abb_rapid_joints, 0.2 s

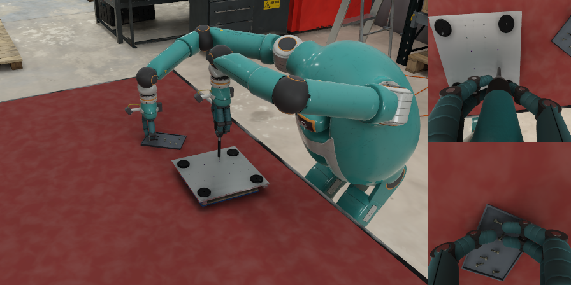R joints 92 80 -74 85 -86 77 -51, 555 -387 20, -1 1 -100, -21 -98 -1, 7, tips 0 -13 129, 12 12 131, -12 12 131. L joints 130 26 -79 87 -75 88 -11, 428 -109 169, -1 0 -100, -17 -99 1, 22, tips 0 20 145, 12 -19 146, -12 -19 146. Torso joints 380. Base. Camera 1090 1040 913, -42 -75 -52, -88 48 2
T_ROB_R: MoveAbsJ [91.8,79.7,-73.6,85.0,-86.3,76.9,-51.2], vmax, fine, tool0;
T_ROB_R: g_MoveTo 7.4;
T_ROB_R: Set_thumb [0.0,-12.9,129.3];
T_ROB_R: Set_index [11.5,11.7,130.8];
T_ROB_R: Set_middle [-11.5,11.6,130.5];
T_ROB_L: MoveAbsJ [130.1,25.7,-78.6,87.0,-75.3,88.3,-10.5], vmax, fine, tool0;
T_ROB_L: g_MoveTo 22.2;
T_ROB_L: Set_thumb [0.0,20.2,145.3];
T_ROB_L: Set_index [11.5,-18.8,145.9];
T_ROB_L: Set_middle [-11.5,-19.4,146.0];
Set_torso [380.3];
Set_base [0.0,0.0,0.0];

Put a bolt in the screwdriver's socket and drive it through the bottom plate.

T_ROB_R: g_MoveTo 7.3;
T_ROB_R: Set_thumb [0.0,-12.5,129.5];
T_ROB_R: Set_index [11.5,11.1,131.0];
T_ROB_R: Set_middle [-11.5,11.7,130.5];
T_ROB_L: MoveAbsJ [129.8,25.7,-78.7,87.5,-75.5,88.1,-10.2], vmax, fine, tool0;
T_ROB_L: g_MoveTo 7.6;
T_ROB_L: Set_thumb [0.0,-12.0,129.1];
T_ROB_L: Set_index [11.5,5.0,135.4];
T_ROB_L: Set_middle [-11.5,8.2,133.1];
Set_base [0.1,-0.1,0.0];
